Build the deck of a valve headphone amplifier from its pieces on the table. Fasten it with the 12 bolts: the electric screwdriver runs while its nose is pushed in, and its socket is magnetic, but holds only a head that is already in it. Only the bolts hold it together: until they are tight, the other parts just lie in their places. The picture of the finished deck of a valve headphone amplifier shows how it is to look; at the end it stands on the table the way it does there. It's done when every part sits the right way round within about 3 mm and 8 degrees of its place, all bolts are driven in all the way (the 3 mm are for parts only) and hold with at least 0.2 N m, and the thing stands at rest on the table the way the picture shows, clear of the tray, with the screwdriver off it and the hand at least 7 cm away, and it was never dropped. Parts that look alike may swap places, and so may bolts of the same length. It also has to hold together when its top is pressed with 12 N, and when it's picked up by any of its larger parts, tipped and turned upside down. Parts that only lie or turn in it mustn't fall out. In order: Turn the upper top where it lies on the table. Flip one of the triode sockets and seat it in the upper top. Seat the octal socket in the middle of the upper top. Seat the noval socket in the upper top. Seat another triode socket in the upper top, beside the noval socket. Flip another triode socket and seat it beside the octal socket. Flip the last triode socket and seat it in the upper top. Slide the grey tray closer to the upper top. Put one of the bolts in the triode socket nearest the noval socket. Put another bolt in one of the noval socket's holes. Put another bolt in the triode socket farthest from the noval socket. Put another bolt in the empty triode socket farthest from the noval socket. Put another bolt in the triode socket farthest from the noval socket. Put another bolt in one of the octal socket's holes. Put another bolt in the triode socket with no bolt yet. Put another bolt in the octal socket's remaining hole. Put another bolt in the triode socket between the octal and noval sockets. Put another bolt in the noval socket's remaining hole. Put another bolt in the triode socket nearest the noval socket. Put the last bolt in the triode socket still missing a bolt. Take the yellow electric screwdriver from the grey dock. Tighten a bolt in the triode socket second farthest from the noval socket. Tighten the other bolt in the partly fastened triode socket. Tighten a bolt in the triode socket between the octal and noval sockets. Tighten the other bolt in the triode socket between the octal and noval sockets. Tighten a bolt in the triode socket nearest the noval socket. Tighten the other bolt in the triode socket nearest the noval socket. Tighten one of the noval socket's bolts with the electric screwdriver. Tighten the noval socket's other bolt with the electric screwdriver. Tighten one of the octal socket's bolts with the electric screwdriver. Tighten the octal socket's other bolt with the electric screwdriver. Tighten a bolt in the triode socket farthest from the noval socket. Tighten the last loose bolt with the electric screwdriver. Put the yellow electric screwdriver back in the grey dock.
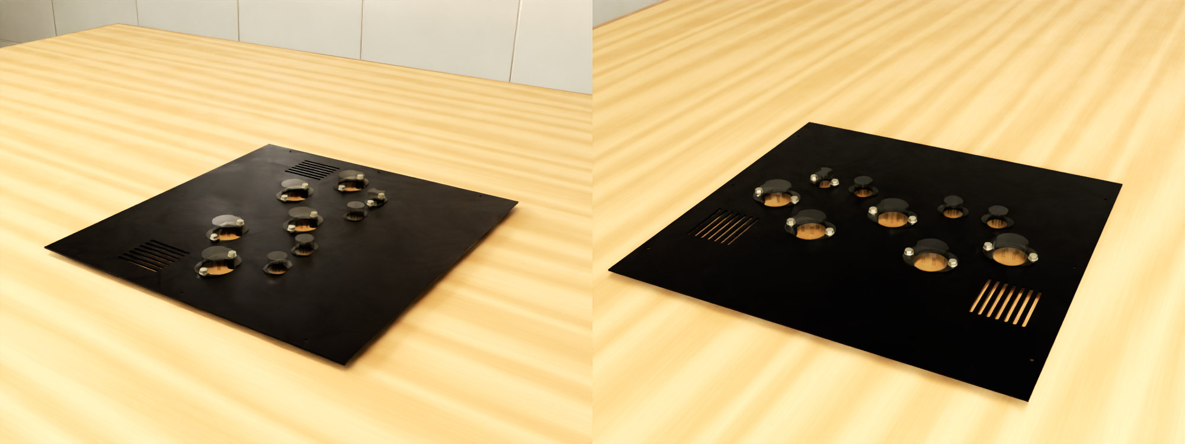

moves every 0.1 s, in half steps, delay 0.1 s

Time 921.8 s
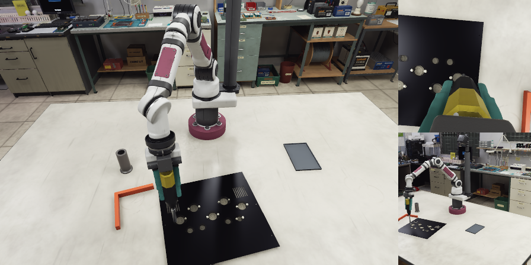C537 R475629353505598481402501478033

hold
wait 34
R498500504
R495508512
R493510515
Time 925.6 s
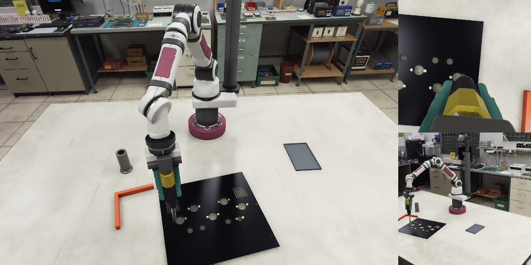C537 R475630354505598481402501478033

R495508510502500500500
R498504504
hold
R500500500
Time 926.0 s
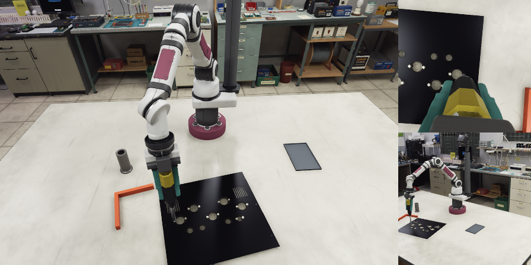C537 R474632355505598482402501478033

hold
R500500500
R500500500
R500500500
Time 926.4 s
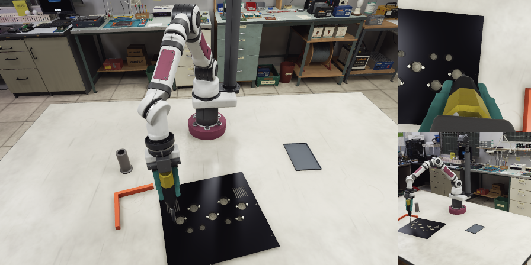C537 R474632355505598482402501478033

hold
R500500500
R500502500
hold
R500506502
R500508502
R500508502
